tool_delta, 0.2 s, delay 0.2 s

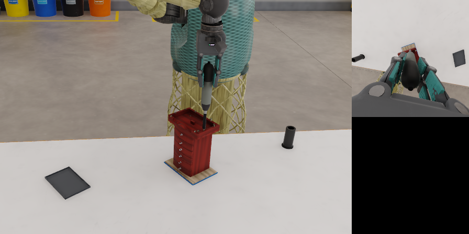R 112 461 1079, 0 100 -1, -100 0 -4, 30. Base. Camera 854, 1 49 87, 100 -3 0

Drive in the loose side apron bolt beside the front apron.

R499499498500500500470 B500500500
